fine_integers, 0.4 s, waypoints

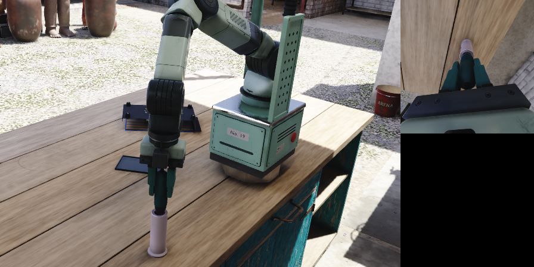R -44 540 937, 0 0 -100, -87 -50 0, 30. Camera -594 1245 1478, 50 -77 -40, -82 -57 8
-4394,54015,93739,27175,-15684,-40,3003

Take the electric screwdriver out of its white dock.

-4369,54127,100103,27175,-15703,-46,0
